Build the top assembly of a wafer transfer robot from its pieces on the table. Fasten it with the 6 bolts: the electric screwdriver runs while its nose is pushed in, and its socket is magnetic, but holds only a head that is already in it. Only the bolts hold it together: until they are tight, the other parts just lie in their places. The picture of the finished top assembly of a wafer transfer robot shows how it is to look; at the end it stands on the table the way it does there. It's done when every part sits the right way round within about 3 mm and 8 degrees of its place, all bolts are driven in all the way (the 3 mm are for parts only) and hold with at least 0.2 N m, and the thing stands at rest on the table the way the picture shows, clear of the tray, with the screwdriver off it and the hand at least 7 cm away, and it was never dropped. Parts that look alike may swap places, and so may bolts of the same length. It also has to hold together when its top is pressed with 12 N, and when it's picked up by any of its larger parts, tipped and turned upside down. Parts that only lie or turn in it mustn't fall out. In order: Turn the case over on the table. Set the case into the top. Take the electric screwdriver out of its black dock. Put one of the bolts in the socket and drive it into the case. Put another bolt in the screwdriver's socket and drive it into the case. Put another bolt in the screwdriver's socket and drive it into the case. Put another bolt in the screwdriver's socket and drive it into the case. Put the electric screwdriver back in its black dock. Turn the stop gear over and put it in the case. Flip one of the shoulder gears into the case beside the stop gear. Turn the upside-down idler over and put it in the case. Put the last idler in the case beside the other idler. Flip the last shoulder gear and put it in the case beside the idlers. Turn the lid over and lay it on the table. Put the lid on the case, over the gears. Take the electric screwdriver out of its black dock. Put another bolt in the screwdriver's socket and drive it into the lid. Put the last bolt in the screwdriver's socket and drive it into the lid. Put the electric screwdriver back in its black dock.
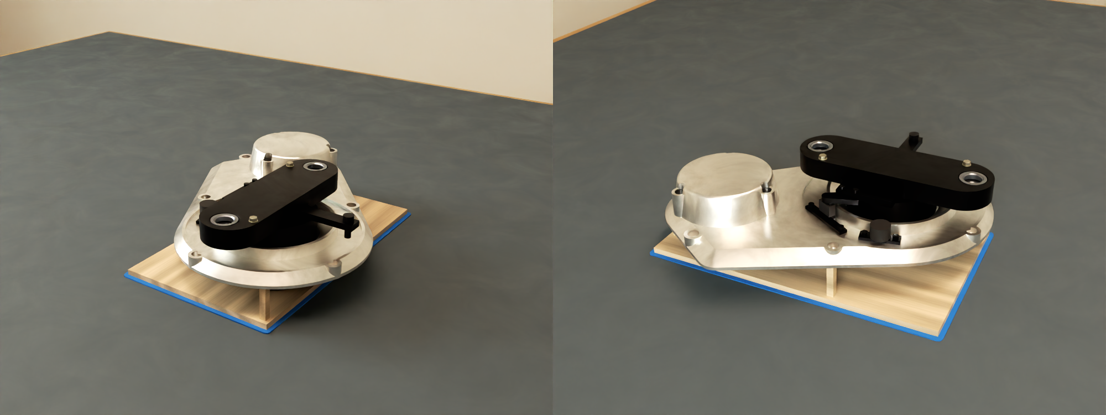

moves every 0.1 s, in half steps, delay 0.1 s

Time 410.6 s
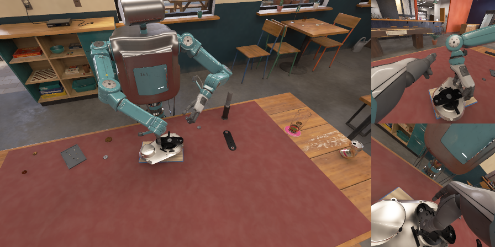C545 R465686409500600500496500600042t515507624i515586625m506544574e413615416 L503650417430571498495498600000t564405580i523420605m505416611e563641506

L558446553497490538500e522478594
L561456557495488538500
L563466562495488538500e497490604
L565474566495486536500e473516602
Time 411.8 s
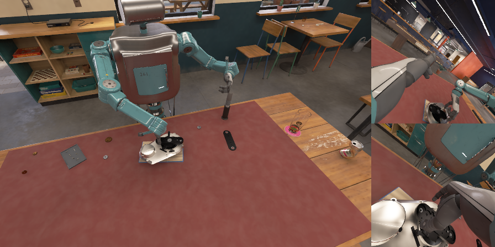C545 R465686409500600500496500600042t515507624i515586625m506544574e413614417 L544632456412508454453501589000t564405580i523420605m505416611e542650561

L570532572495464514500
L568536570497462508500
L565540566500462500500
L561550559500462498500e441510515
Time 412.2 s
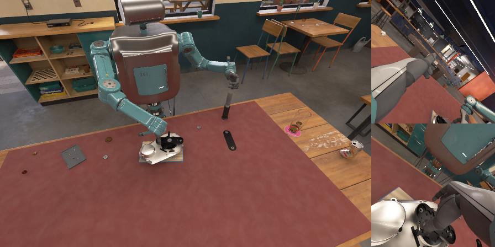C545 R465686409500600500496500600042t515507624i515586625m506544574e413614417 L560637471427498432432498573000t564405580i523420605m505416611e526654568

L556560553500460498500
L545568540500460498500
L534572525500464498500
L521568508500474498500
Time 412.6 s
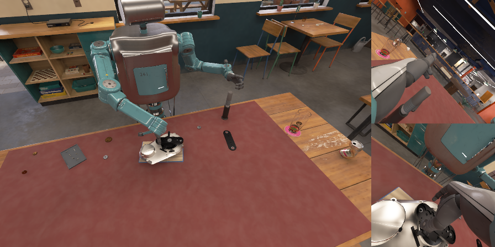C545 R465686409500600500496500600042t515507624i515586625m506544574e413614416 L573649481450499414414500550000t564405580i523420605m505416611e513657569

L510558497500484500500
L504536496
L500514498502498500500
hold
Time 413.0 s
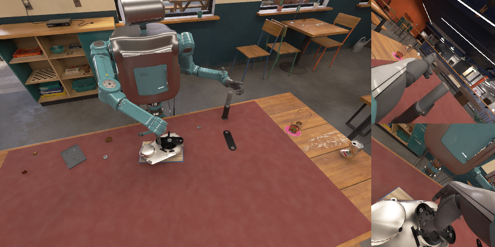C545 R465686409500600500496500600042t515507624i515586625m506544574e413614416 L576661482462499408408500538000t564405580i523420605m505416611e506662564

hold
hold
hold
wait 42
L496500496
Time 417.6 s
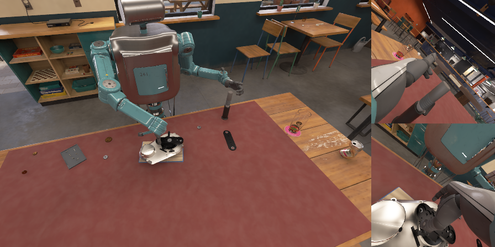C545 R465686409500600500496500600042t515507624i515586625m506544574e413614416 L576661482462500408408500538000t564405580i523420605m505416611e506661564

L487500483
L479500468
L472500457
L466500453
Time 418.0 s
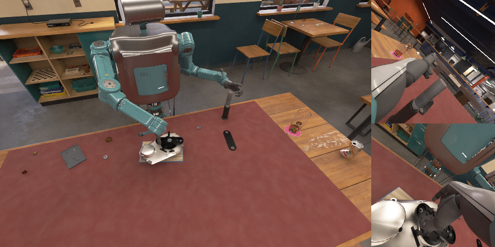C545 R465686409500600500496500600042t515507624i515586625m506544574e413614416 L573661477462500408408500538000t564405580i523420605m505416611e505662563

L464500455e486504497
L463498459e495496508
L469500465e503490514
L476502474e507490515
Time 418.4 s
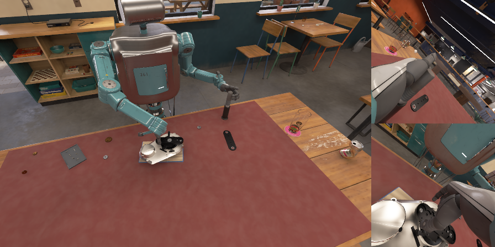C545 R465686409500600500496500600042t515507624i515586625m506544574e413615416 L565661468462500408408500538000t564405580i523420605m505416611e503663562

L487502485
hold
hold
hold
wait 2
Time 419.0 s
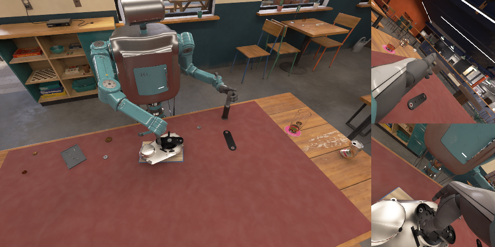C545 R465686409500600500496500600042t515507624i515586625m506544574e413615416 L563661465462500408408500538000t564405580i523420605m505416611e503661564

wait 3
Li500506495m500506495
L500500502t499500500i500507495m500508495
Lt498499500i500507496m500508495
L502500500t496498499i500506497m500507496
L502500498t495497499i500507496m500507496
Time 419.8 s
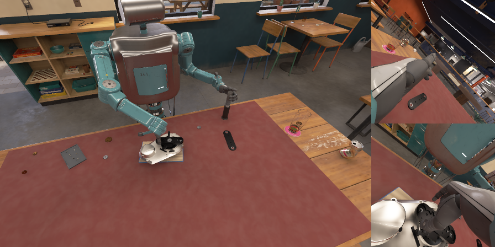C545 R465686409500600500496500600042t515507624i515586625m506544574e413615416 L563661465462500408408500538000t563404580i523427600m505425606e503661564

L504500494t495497499i500507496m500507495
L507502493t495498499i500506496m500507495
L507502493
L505500492t497499499i499504497m500504497
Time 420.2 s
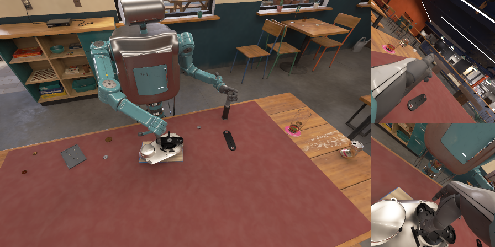C545 R465686409500600500496500600042t515507624i515586625m506544574e413615416 L564661464462500408408500538000t557401579i523435595m505433600e505662564

L505498492i499504497m500504497
Li500504497m500504496
Lt499500500i500503497m500504496
L500500500i500503497m500503496
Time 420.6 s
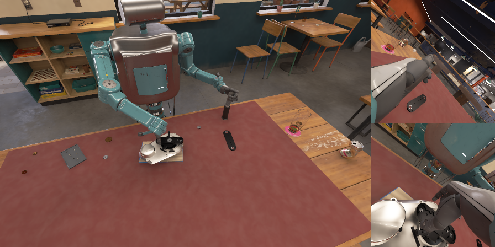C545 R465686409500600500496500600042t515507624i515586625m506544574e413615416 L565661463462500408408500538000t556401578i522440592m505438596e506662563

Li500503497m500503496
Lt499500500i500503497m500503496
Li500503497m500503496
Li500503496m500503496
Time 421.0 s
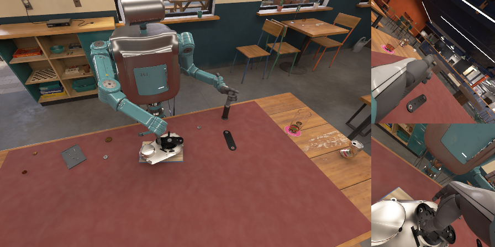C545 R465686409500600500496500600042t515507624i515586625m506544574e413615416 L565661463462500408408500538000t555401578i522443588m505442591e506662563

Lm500503496
Li500502496m500502496
Lt502500500i500502496m500502496
Lt505501501m500502496
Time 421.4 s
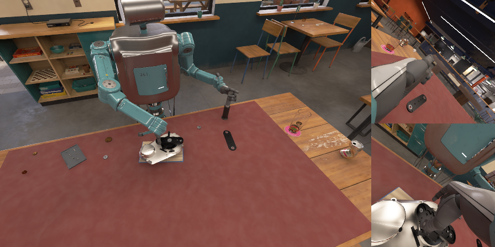C545 R465686409500600500496500600042t515507624i515586625m506544574e413615416 L565661463462500408408500538000t554401578i522445585m505445586e506662563

Lt507502501i500502496m500502496
Lt507503501m500502496
Li500502496m500502496
Lm500502496
